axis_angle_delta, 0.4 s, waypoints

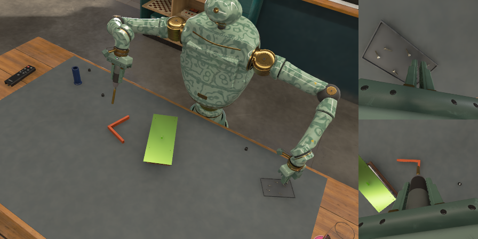R 473 -321 1045, 31 0 -95, -1 -100 0, 33. L 348 559 790, 0 0 -100, -84 55 0, 7. Base. Camera 1310 432 1930, -63 -30 -71, -51 85 9

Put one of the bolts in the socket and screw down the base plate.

right position: 0.0 0.0 0.1; gripper: 2.3
left position: 0.4 0.5 -0.6; gripper: 0.8
